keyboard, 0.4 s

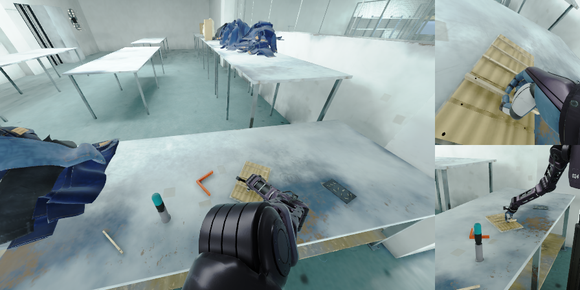R 186 760 522, -17 99 1, 56 9 82, 0, tips 15 30 90, 16 45 91, 6 37 55, -8 35 49, -18 34 45. Base. Head -70 39. Camera 789, 0 63 78, 100 0 0

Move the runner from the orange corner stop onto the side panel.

> d3 f6 w5
